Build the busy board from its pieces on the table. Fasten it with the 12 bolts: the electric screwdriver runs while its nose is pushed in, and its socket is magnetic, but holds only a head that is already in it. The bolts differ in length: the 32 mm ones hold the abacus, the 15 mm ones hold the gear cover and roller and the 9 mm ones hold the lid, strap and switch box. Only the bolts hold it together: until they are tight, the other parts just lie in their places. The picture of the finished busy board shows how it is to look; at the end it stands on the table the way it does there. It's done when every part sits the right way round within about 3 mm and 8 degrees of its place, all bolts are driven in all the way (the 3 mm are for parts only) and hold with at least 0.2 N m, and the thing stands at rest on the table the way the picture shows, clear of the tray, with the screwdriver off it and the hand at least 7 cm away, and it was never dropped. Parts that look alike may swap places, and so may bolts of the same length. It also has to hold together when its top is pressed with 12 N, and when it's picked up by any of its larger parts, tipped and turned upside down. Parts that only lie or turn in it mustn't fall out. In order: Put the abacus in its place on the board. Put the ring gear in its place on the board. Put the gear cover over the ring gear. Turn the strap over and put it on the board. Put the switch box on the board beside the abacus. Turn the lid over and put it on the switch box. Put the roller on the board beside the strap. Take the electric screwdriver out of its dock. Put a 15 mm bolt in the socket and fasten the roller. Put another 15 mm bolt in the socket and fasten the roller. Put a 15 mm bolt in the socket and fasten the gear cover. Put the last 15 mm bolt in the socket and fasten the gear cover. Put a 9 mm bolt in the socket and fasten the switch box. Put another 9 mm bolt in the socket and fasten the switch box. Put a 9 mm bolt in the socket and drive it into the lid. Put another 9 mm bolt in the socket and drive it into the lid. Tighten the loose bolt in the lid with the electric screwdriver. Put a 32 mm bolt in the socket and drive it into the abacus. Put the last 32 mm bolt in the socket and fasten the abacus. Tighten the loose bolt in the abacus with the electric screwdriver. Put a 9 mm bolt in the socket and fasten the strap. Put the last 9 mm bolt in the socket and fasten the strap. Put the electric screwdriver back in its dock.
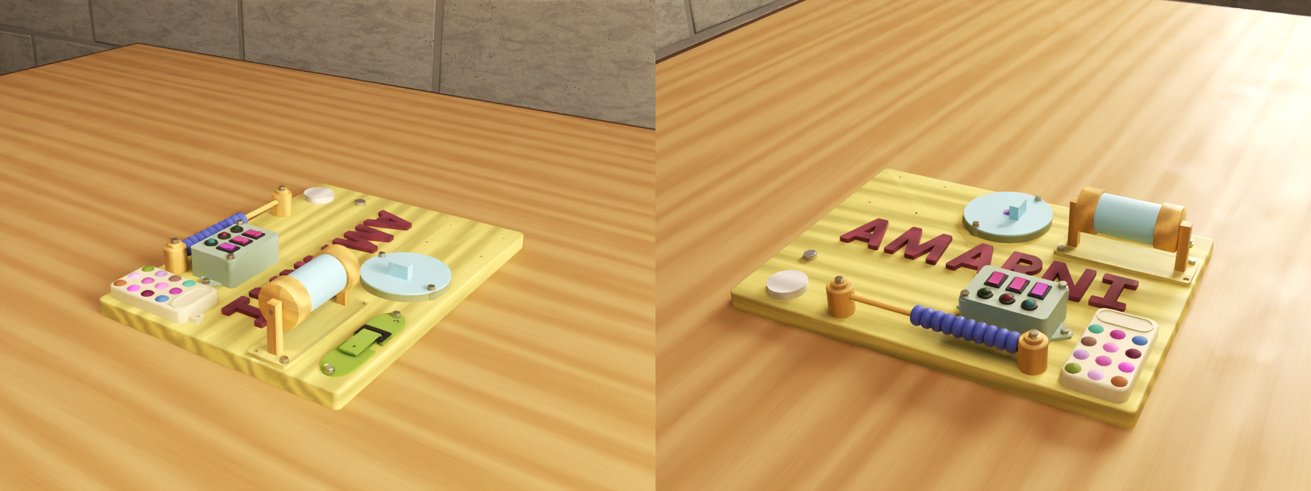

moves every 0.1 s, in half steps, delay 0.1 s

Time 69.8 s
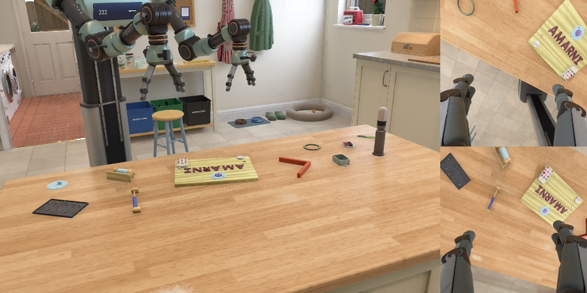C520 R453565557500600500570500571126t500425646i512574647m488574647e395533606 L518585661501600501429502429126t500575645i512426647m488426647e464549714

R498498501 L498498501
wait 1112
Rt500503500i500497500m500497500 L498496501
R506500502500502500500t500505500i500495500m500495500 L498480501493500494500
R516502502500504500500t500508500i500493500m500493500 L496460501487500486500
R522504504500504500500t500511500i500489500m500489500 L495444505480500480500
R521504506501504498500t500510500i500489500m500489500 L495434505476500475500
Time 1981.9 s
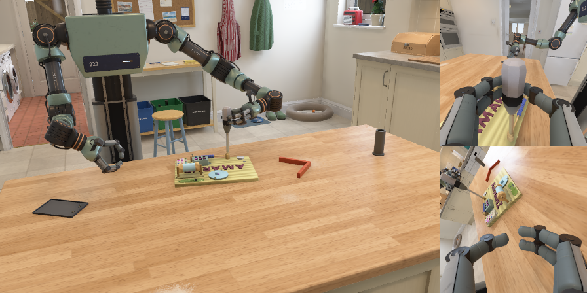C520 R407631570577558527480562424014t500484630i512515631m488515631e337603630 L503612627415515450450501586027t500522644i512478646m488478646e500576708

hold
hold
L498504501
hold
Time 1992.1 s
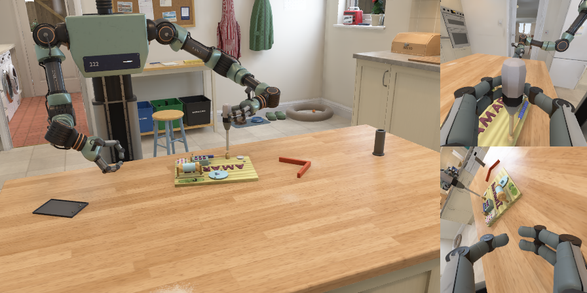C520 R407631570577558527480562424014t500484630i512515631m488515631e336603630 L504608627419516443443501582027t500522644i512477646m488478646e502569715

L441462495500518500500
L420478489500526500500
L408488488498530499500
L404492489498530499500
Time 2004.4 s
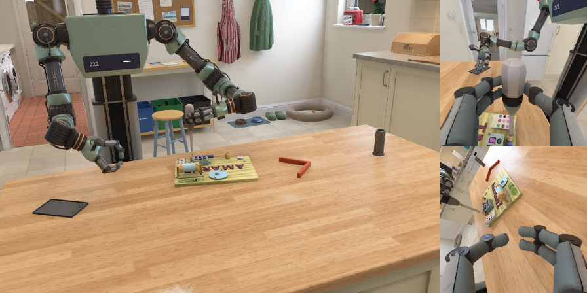C520 R407631570577558527480562424014t500484630i512515631m488515631e337603630 L467607623403517482482501598027t500522644i512477646m488478646e491587705

L498506501
L498504501
L496502501
L496500501
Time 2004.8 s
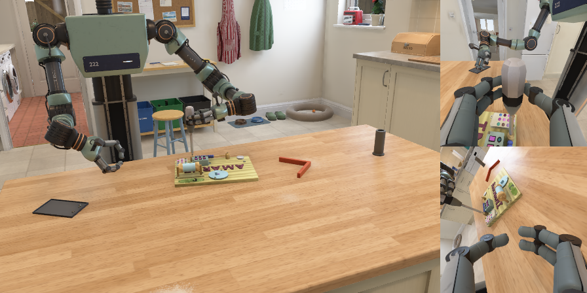C520 R407631570577558527480562424014t500484630i512515631m488515631e337603630 L467609623403517481481501598027t500522644i512477646m488478646e490588704

L498500501
L498500501
L498500501
L498500501
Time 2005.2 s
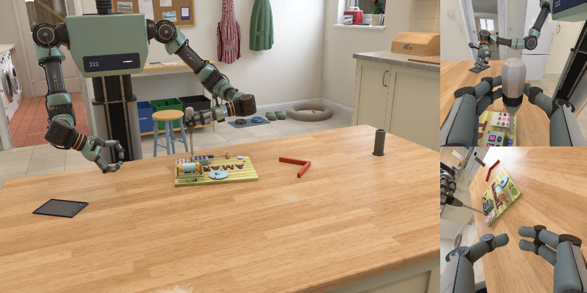C520 R407631570577558527480562424014t500484630i512515631m488515631e337603630 L467610623403517482481501598027t500522644i512477646m488478646e489588704

L498496501
hold
hold
hold
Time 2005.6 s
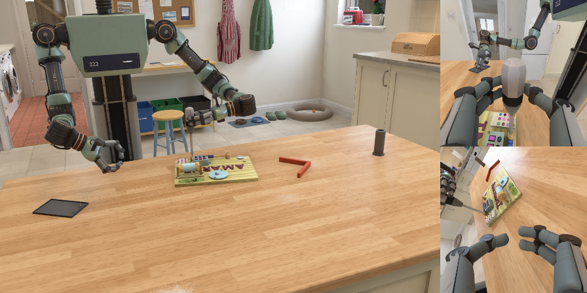C520 R407631570577558527480562424014t500484630i512515631m488515631e337603630 L467610623403517482481501598027t500522644i512477646m488478646e489588704

hold
hold
hold
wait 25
L498498501
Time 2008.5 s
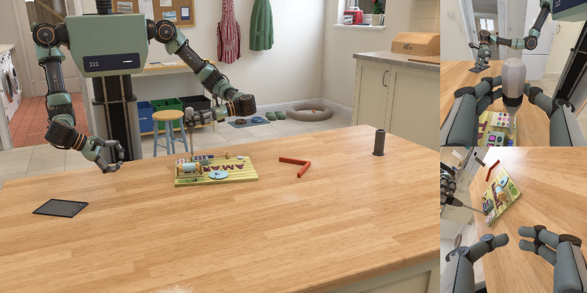C520 R407631570577558527480562424014t500484630i512515631m488515631e337603630 L467610623403517482481501598027t500522644i512477646m488478646e489588704

L498500501
L498504501
L498506501
hold
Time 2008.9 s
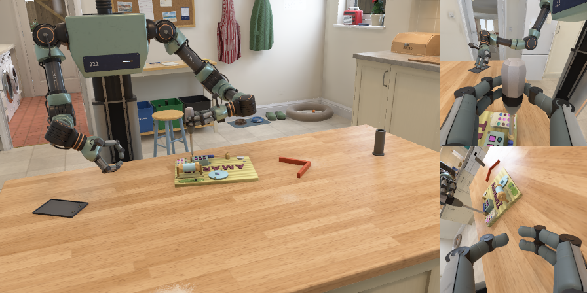C520 R407631570577558527480562424014t500484630i512515631m488515631e337603630 L467610623403516482482501598027t500522644i512477646m488478646e489588703

L499504502
L499504502
hold
L498504501
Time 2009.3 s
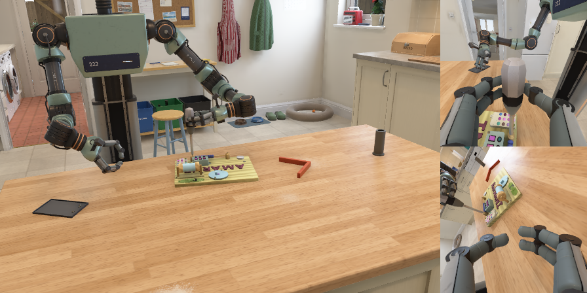C520 R407631570577558527480562424014t500484630i512515631m488515631e337603630 L467611623403516482482501598027t500522644i512477646m488478646e489589703

hold
hold
L499504502
hold
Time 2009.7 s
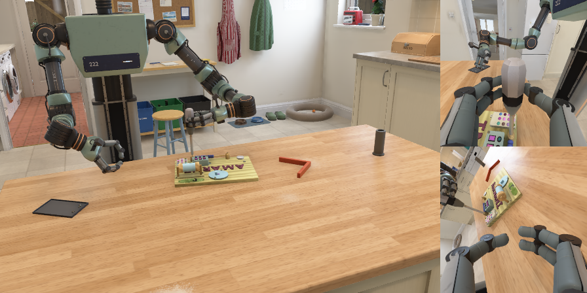C520 R407631570577558527480562424014t500484630i512515631m488515631e337603630 L466611623403516482482501598027t500522644i512477646m488478646e489589703

hold
hold
L498504501
hold
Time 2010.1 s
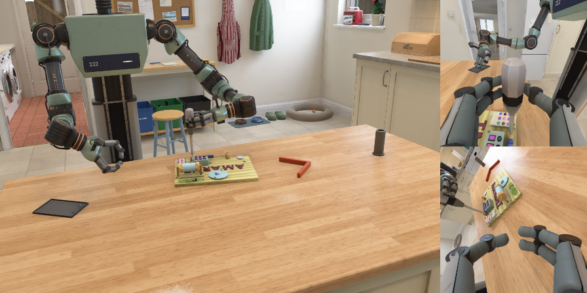C520 R407631570577558527480562424014t500484630i512515631m488515631e337603630 L467611623403516482482501598027t500522644i512477646m488478646e489589703

hold
L499504502
hold
L498504501
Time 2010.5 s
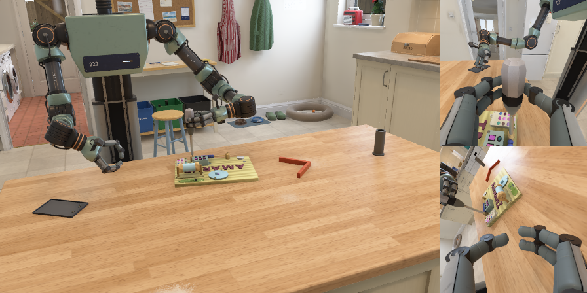C520 R407631570577558527480562424014t500484630i512515631m488515631e337603630 L467612623403516482482502598027t500522644i512477646m488478646e488589703

L498504501
hold
hold
L499506502
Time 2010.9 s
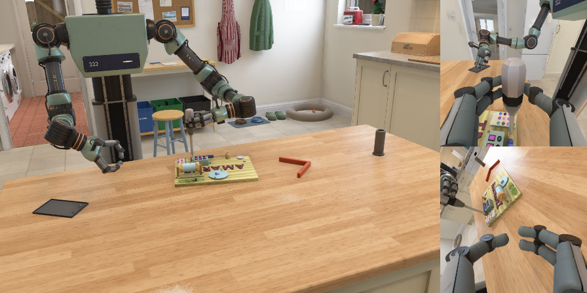C520 R407631570577558527480562424014t500484630i512515631m488515631e337603630 L466612623403516482482502598027t500522644i512477646m488478646e488589703

hold
L498504501
hold
hold
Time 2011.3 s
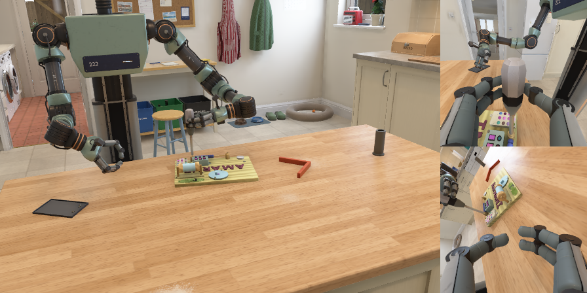C520 R407631570577558527480562424014t500484630i512515631m488515631e337603630 L467612623403516482482502598027t500522644i512477646m488478646e488589703

hold
L499504502
hold
hold
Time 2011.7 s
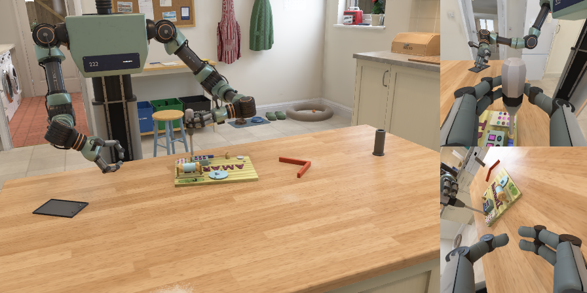C520 R407631570577558527480562424014t500484630i512515631m488515631e337603630 L467612623403516482482502598027t500522644i512477646m488478646e488589703

L498506501
hold
L499504502
hold
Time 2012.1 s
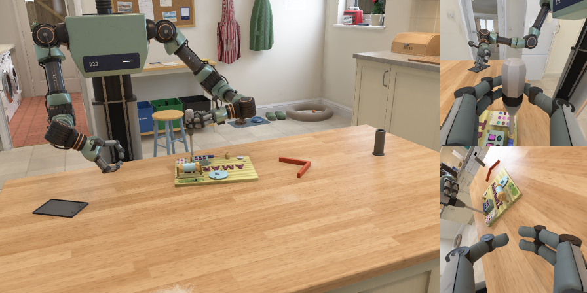C520 R407631570577558527480562424014t500484630i512515631m488515631e337603630 L466612623403516482482502598027t500522644i512477646m488478646e488589703

hold
hold
L498504501
hold
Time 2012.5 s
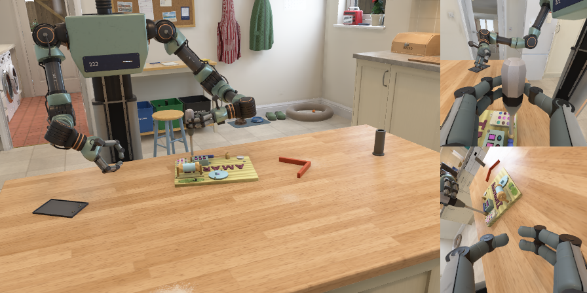C520 R407631570577558527480562424014t500484630i512515631m488515631e337603630 L467612623403516482482502598027t500522644i512477646m488478646e488589703

hold
L499506502
hold
hold
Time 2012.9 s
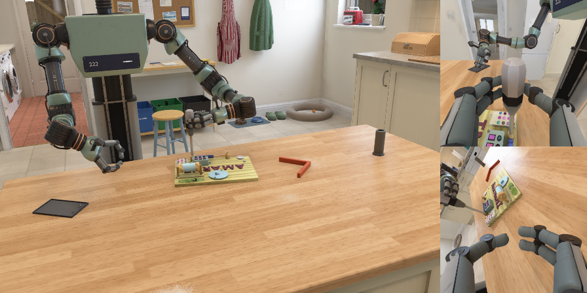C520 R407631570577558527480562424014t500484630i512515631m488515631e337603630 L467613623403516482482502598027t500522644i512477646m488478646e488589703

hold
hold
hold
hold
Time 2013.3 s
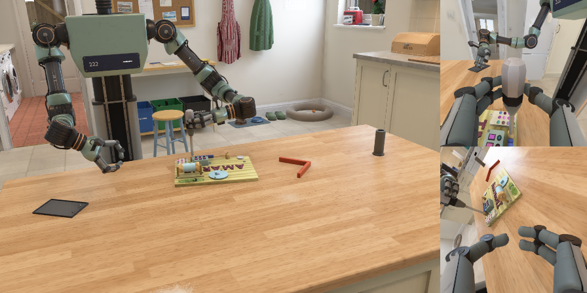C520 R407631570577558527480562424014t500484630i512515631m488515631e337603630 L467613623403516482482502598027t500522644i512477646m488478646e488589703

hold
hold
Lt500467483i500524491m500523492
L498506501
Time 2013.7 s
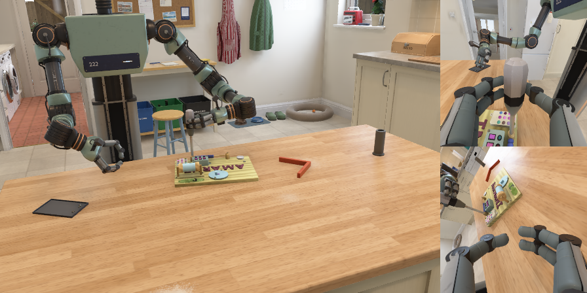C520 R407631570577558527480562424014t500484630i512515631m488515631e337603630 L467613623403516481481502598027t500523645i512479646m488479645e488589703

hold
Li500526490m500525490
L499504502
hold
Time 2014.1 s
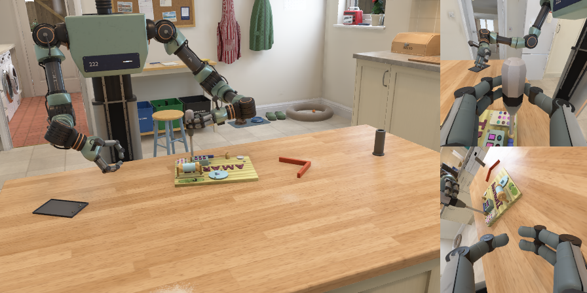C520 R407631570577558527480562424014t500484630i512515631m488515631e337603630 L466613623403516482482502598027t500522644i512477646m488478646e488589702

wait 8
L498506501
hold
L499504502
hold
hold
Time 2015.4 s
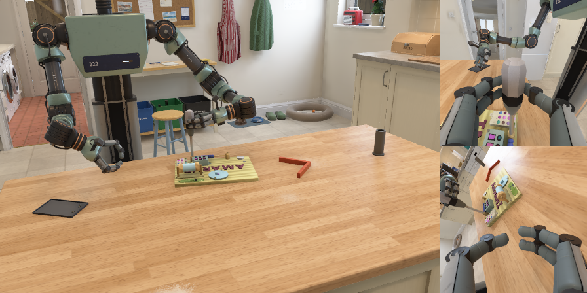C520 R407631570577558527480562424014t500484630i512515631m488515631e337603630 L467613623403516482482502598027t500522644i512477646m488478646e488589702

hold
L498506501
hold
L499504502
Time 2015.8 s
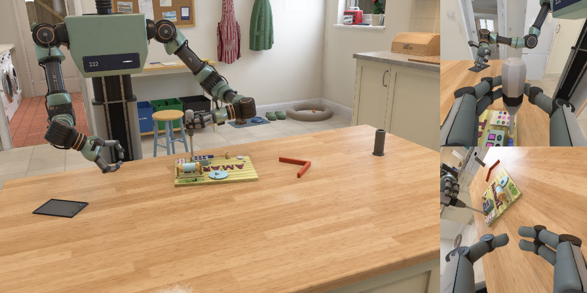C520 R407631570577558527480562424014t500484630i512515631m488515631e337603630 L466613623403516482482502598027t500522644i512477646m488478646e488589702

hold
hold
hold
hold
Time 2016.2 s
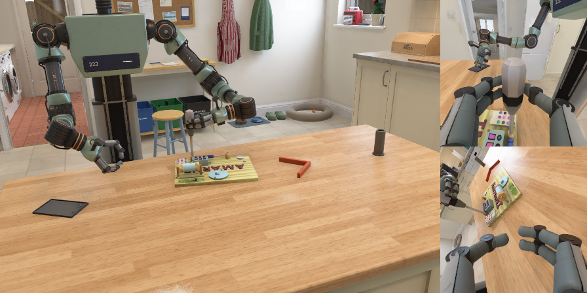C520 R407631570577558527480562424014t500484630i512515631m488515631e337603630 L467613623403516482482502598027t500522644i512477646m488478646e488589702

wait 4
L498504501t500469485
L498500501500496500500
L498498501500492500500
L499496504501490498500
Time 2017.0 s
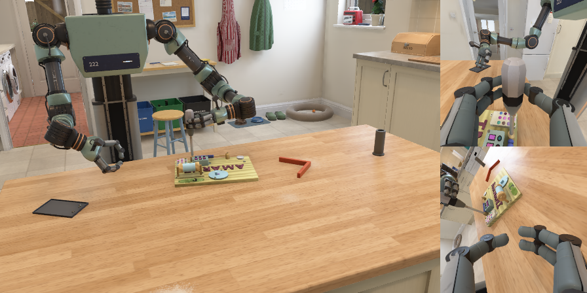C520 R407631570577558527480562424014t500484630i512515631m488515631e337603630 L466612623403516480480502598027t500522644i512477647m488478646e488589703

L499494504501490498500
L499496504500490500500
L498498501500492500500
L498496501500498500500
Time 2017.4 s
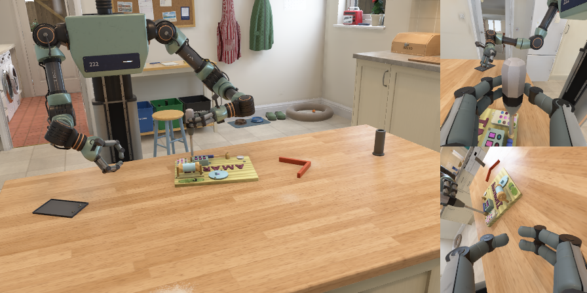C520 R407631570577558527480562424014t500484630i512515631m488515631e337603630 L467612623405516473473501596027t500522644i512477646m488478646e490587709

L498496501500504500500
L498496499500508500500
L498496499500508500500
L498494501500502500500
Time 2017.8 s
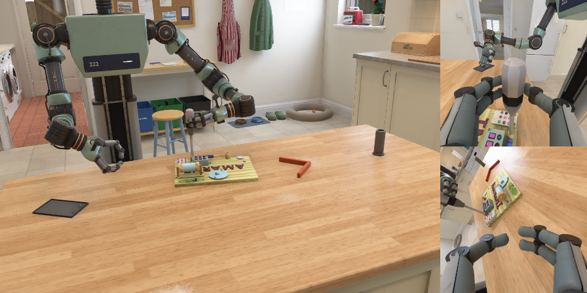C520 R407631570577558527480562424014t500484630i512515631m488515631e337603630 L467612623404516476476501597027t500522644i512477646m488478646e490587707

L497494503501496498500
L497494503500492500500
L497494503500492500500
L496494501498498499500
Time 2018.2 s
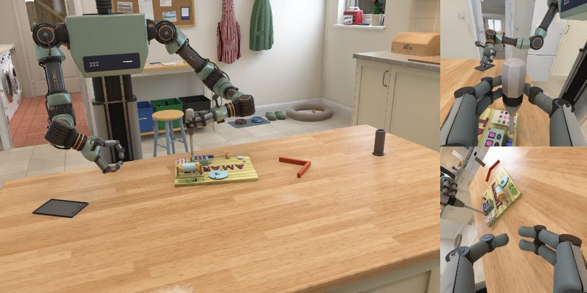C520 R407631570577558527480562424014t500484630i512515631m488515631e337603630 L467612623405516473473501596027t500522644i512477646m488477646e490586709

L496494501498504499500
L498496499500508500500
L500496500500508500500
L498496501500502500500
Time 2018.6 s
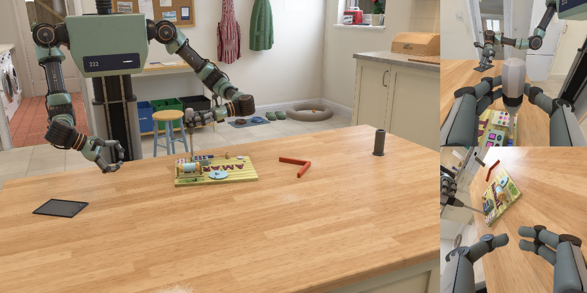C520 R407631570577558527480562424014t500484630i512515631m488515631e337603630 L467611623404516476476502597027t500522644i512477646m488478646e490587708

L497496503500494500500
L497494503500492500500
L497494503500494500500
L498494501
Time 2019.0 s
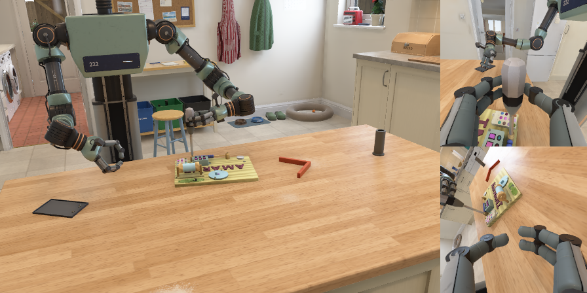C520 R407631570577558527480562424014t500484630i512515631m488515631e337603630 L467611623405516473473501596027t500522644i512477646m488478646e490586709

L498494501500504500500
hold
hold
L498496501
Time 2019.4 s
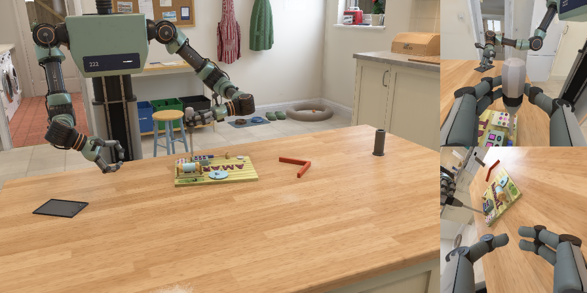C520 R407631570577558527480562424014t500484630i512515631m488515631e337603630 L467610623405516474474501597027t500522644i512477646m488478646e490586709

hold
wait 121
R494500498499502502500 L498492501
R487504488502510509500 L498476501
R476508475506522518500 L498456499
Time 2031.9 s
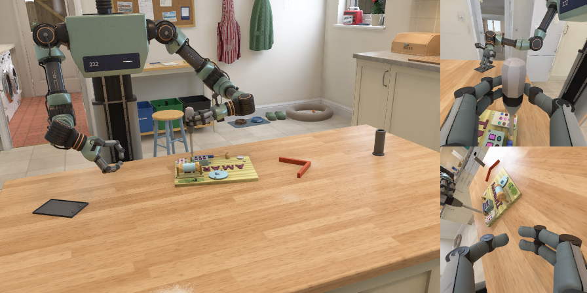C520 R407631569577558527479562424014t500484630i512515631m488515631e336603630 L467610623405516474474501597027t500522644i512477646m488478646e491586709

R465514460507532527500 L496436499
R460520450510538532500m500499500 L490428491499496504500
R459520445511544536500 L473440468498490514500
R457520443511546538500 L456456447498484522500
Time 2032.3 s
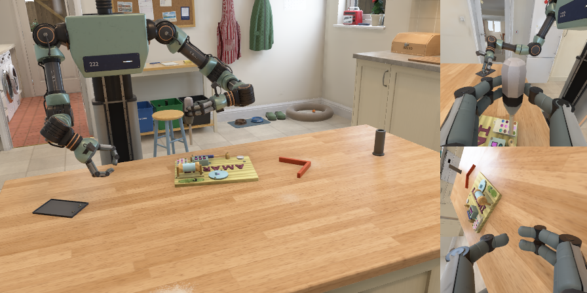C520 R400635561569570514453560435014t500484630i512515631m488515631e335603628 L466598622405515473473501596027t500522644i512477646m488478646e496580711

R459520445511544538500 L449470435497480526500
R459518445511544538500t500501500i500499500 L448476432497478528500
R459518445511544538500 L446480432496476530500
R458520447509544537500 L446480432497476528500
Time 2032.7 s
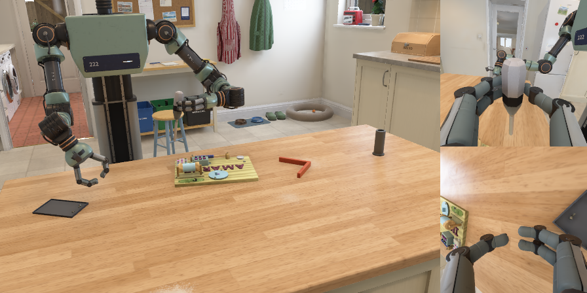C520 R391640548549587501419546463013t500484630i512515631m488514631e337600623 L456590608408497460460497592027t500522644i512477646m488478646e487590706

R459520445509544537500 L446480430497478528500
R461518446511544538500 L446480430495478528500
R461518444511544538500 L448482432497478526500
R464516447510538534500 L455482443498480522500
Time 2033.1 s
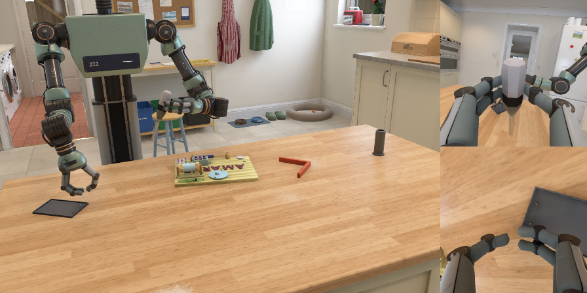C520 R382645536522598497402521496012t500485630i512514631m488514631e343594613 L445586591419476446447489584027t500522644i512477646m488478646e469601699

R470512459505530526500 L465486460497486518500
R478508475503520519500 L478490475497492512500
R488504491501512511500 L488494491
L496496501500498500500
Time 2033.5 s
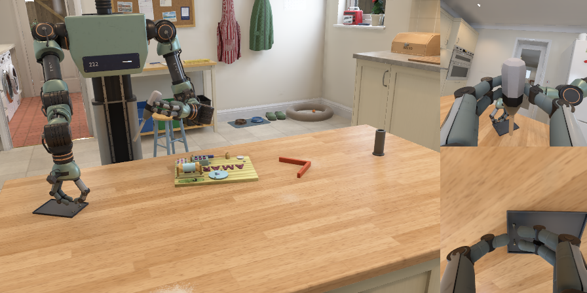C520 R375648527501600500402501520012t500485630i512514631m488514631e347583602 L437583581430465438440482578027t500522644i512477646m488477646e455606693

hold
hold
R499498502
hold
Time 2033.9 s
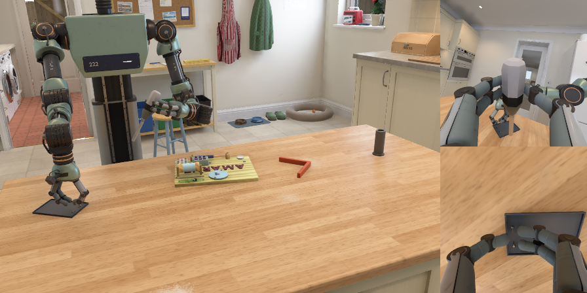C520 R375648527499600500402499522012t500485630i512514631m488514631e347583601 L437583581430465438440482578027t500522644i512477646m488478646e455606693

hold
hold
L498496501
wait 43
Rt500501500i500498500m500498500
R498508501t500502499i500498499m500499499
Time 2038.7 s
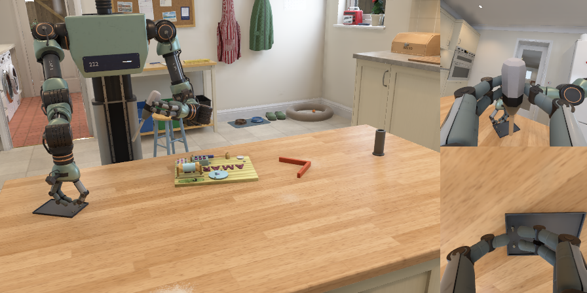C520 R375648526499600500402499522012t500485630i512514631m488514631e347582601 L437583581430465438440482578027t500522644i512477646m488477646e454606693

R498524499501504498500t500505497i500496498m500496498
R498528499499506498500t500508495i500493496m500494497
R498520501t500507496i500494497
R499510504t500498503i500502502m500501502
